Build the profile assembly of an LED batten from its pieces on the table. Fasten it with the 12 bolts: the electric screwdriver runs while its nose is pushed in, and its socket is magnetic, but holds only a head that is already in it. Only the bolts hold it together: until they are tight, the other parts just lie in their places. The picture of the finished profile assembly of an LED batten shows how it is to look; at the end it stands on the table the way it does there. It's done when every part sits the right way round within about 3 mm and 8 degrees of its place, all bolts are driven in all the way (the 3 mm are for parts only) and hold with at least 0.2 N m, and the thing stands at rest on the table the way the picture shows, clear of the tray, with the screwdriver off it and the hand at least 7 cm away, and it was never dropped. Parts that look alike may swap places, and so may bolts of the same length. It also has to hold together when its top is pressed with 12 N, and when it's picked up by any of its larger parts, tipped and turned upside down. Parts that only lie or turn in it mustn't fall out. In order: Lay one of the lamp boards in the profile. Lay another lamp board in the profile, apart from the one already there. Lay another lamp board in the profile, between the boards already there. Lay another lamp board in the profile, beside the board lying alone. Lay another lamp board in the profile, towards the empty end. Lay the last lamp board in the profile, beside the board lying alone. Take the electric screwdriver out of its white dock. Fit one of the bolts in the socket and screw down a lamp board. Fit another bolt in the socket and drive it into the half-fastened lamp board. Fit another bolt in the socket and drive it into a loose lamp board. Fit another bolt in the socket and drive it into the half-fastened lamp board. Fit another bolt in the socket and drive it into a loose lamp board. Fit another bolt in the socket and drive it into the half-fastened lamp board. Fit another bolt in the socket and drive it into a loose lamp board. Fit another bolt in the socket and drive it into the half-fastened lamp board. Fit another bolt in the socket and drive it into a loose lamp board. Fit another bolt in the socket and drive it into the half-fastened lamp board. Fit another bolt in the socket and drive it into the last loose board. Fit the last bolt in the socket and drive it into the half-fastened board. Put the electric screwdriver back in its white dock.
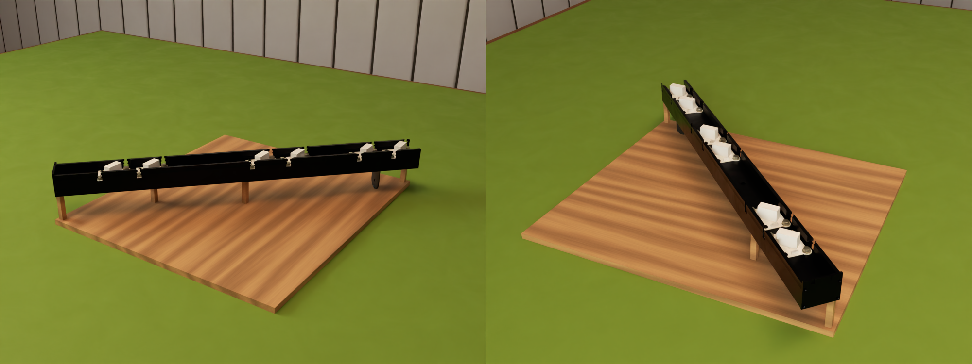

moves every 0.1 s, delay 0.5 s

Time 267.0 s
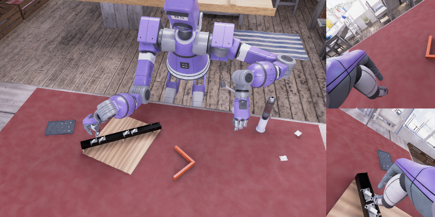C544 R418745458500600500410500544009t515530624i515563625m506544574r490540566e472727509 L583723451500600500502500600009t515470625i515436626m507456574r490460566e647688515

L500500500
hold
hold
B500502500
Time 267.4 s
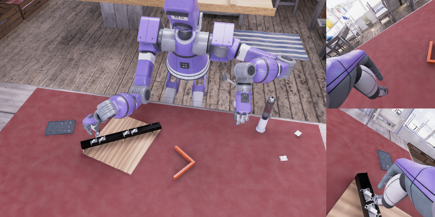C544 R418745458500600500410500544009t515530624i515563625m506544574r490540566e472727509 L583714451500600500502500600009t515470625i515436626m507456574r490460566e646687513

B499504500
B498507500
B497511500
B497514500
B497517500
B496520500
B495522500
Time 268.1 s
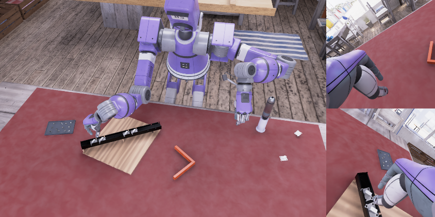C544 R418745458500600500410500544009t515530624i515563625m506544574r490540566e472727509 L584714451500600501502499600009t515470625i515436626m507456574r490460566e647687513

B494524500
B494527500
B494528500
B493530500
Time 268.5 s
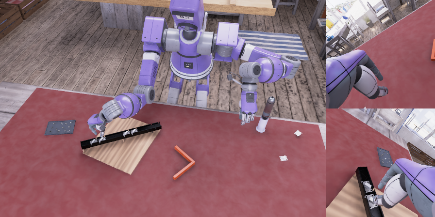C544 R424745458500600500410500544009t515530624i515563625m506544574r490540566e478727509 L590714451500600500502500600009t515470625i515436626m507456574r490460566e653687513

B492533501
B492535501
R501499500 B492536500
B492537500
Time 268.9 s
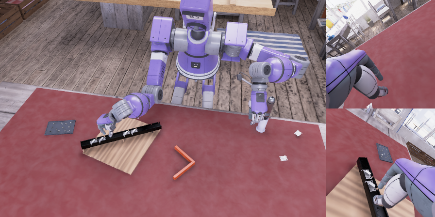C544 R435745458500600500410500544009t515530624i515563625m506544574r490540566e489727509 L601714451500600500502500600009t515470625i515436626m507456574r490460566e664687513

B492537500
B492538500
B491539500
B491539500
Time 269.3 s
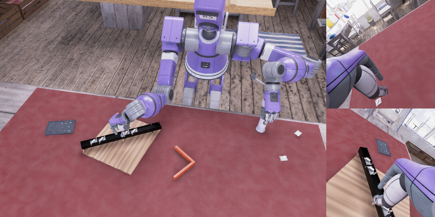C544 R450745458500600500410500544009t515530624i515563625m506544574r490540566e504727509 L616714452500600500502500600009t515470625i515436626m507456574r490460566e679687514

B491539500
B492537500
B492537500
B492537500
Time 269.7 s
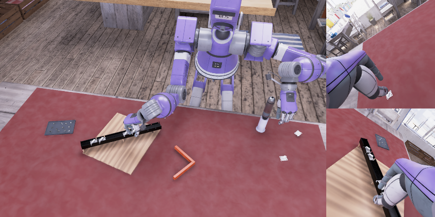C544 R467745458500600500410500544009t515530624i515563625m506544574r490540566e521727510 L633714452500600500502500600009t515470625i515436626m507456574r490460566e696687514

B492536501
B492534501
B493532500
B493531500
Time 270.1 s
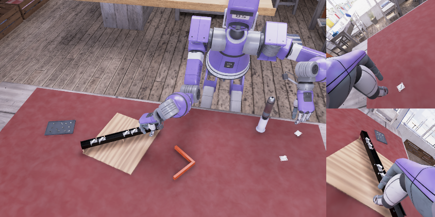C544 R485745459499600500410500544009t515530624i515563625m506544574r490540566e539727510 L651714452500600500502500600009t515470625i515436626m507456574r490460566e714687514

B493528500
B494527500
B495525500
B495522500
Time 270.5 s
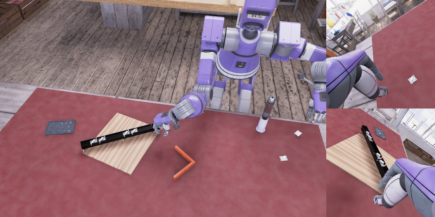C544 R502745459499600500410500543009t515530624i515563625m506544574r490540566e555727510 L667714452500600501502500600009t515470625i515436626m507456574r490460566e730687515

B496519500
B497516500
B497513500
B497510500
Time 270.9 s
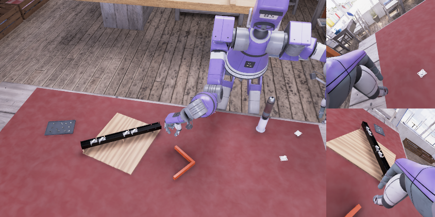C544 R515745459500600500410500543009t515530624i515563625m506544574r490540566e568727510 L680714453500600500502500600009t515470625i515436626m507456574r490460566e743687515

B498507500
B499504500
hold
hold
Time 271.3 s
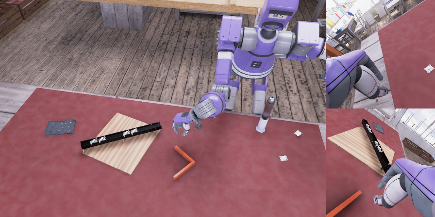C544 R524745459499600500410500543009t515530624i515563625m506544574r490540566e577727510 L689714453500600500502500600009t515470625i515436626m507456574r490460566e752687515

hold
hold
hold
hold
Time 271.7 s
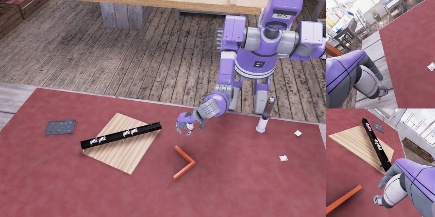C544 R527745459499600500410500543009t515530624i515563625m506544574r490540566e581727511 L693714453500600500502500600009t515470625i515436626m507456574r490460566e756687515

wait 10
L500502501499502500500t500498500i500501500
L499504502498506500500
L498508505496513501500i500501500
L497513507494520501500
L497516509492524502500
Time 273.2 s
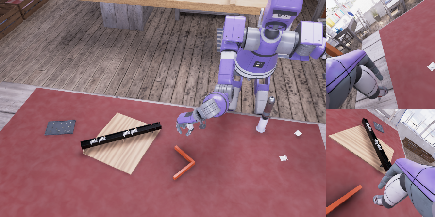C544 R527745459500600500410500543009t515530624i515563625m506544574r490540566e581727511 L693714453500600501502500600009t515470625i515436626m507456574r490460566e756687515

L497518509491527503500
L497519510492528504500
L498518510492528506500
L498517508493526506500
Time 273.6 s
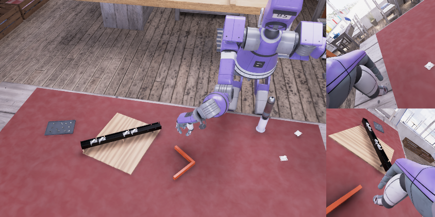C544 R527745459500600500410500543009t515530624i515563625m506544574r490540566e581727511 L692716454499600497512503599007t515468625i515437626m507456574r490460566e758686519

L498515507494523506500
L498515506495522506500
L499514505496521506500
L498514505496521506500
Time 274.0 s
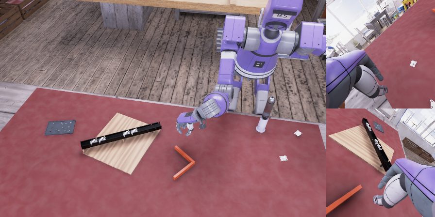C544 R527745459500600500410500543009t515530624i515563625m506544574r490540566e581727511 L690724457493599487549515586007t515468625i515437626m507456574r490460566e763678533

L497514506496522506500
L497516507497524507500
L496518507497527509500
L496518506497528510500
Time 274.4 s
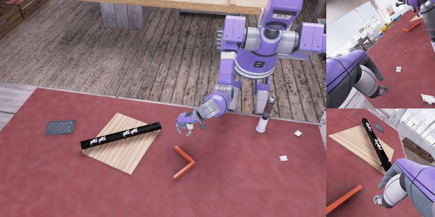C544 R527745459500600500410500543009t515530624i515563625m506544574r490540566e581727511 L689730461479596483574527561007t515468625i515437626m507456574r490460566e764674538

L496518505498527510500
L496519505500527509500
L496519506501527508500e481528467
L496519505502527508500
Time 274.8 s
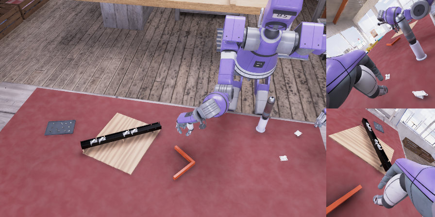C544 R527745459500600500410500543009t515530624i515563625m506544574r490540566e581727511 L688737463465593488587537532007t515468625i515437626m507456574r490460566e763680534

L497516504502524507500
L497512504502517504500
L498507502501510502500
L499503501501505500500
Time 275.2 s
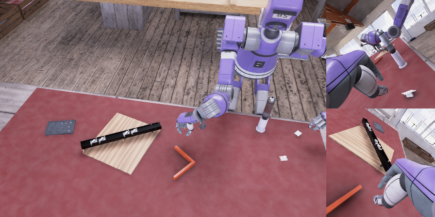C544 R527745459500600500410500543009t515530624i515563625m506544574r490540566e581727511 L685745466449586503586551494007t515468625i515437626m507456574r490460566e759692522

hold
hold
L500500500500500500500
hold
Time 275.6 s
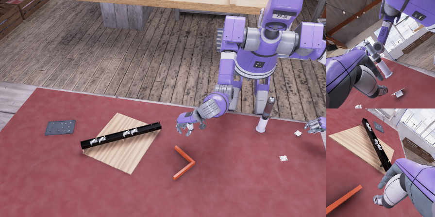C544 R527745459499600500410500543009t515530624i515563625m506544574r490540566e581727510 L684751469444579524573561468007t515468625i515437626m507456574r490460566e749702510

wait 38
L500501500
L501505501
L501510503
L500515504
L499519503
L497517503
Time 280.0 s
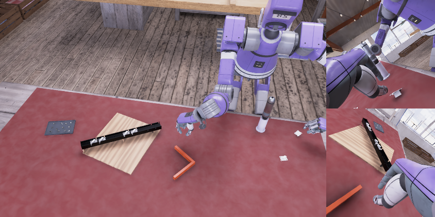C544 R527745459500600500410500543009t515530624i515563625m506544574r490540566e581727510 L684752470445579527571561465007t515468625i515437626m507456574r490460566e748703508

L494512504
L494507504
L496503502
L498501501
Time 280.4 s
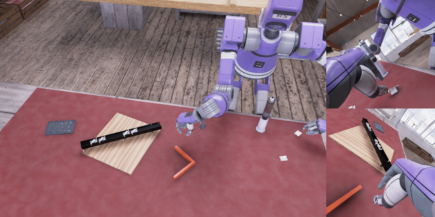C544 R527745459500600500410500543009t515530624i515563625m506544574r490540566e581727510 L684756471445579527571562465007t515468625i515437626m507456574r490460566e747705508

hold
hold
Lt500497500i500502500
Lt500494500i501505500
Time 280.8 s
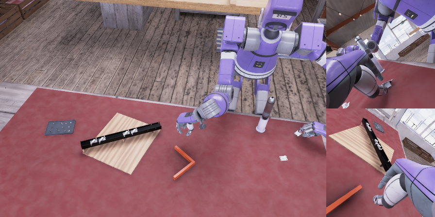C544 R527745459500600500410500543009t515530624i515563625m506544574r490540566e581727510 L682762472445579527571562465007t515468625i515437626m507456574r490460566e746708508

Lt500494500i501506500
Lt500494500i501506500
Lt500494500i500506500
Lt500495500i501506500
Lt500495499
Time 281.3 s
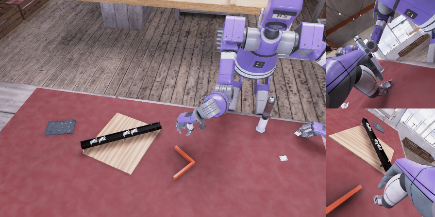C544 R527745459500600500410500543009t515530624i515563625m506544574r490540566e581727510 L681762473445579527571561465006t515468625i515438626m507456574r490460566e746708508

Lt501493497i501506497m500500497r500500497
hold
L499499500498500497500t501493497m500500497r500500497
L498497501496500493500i501502499m500500497r500500497
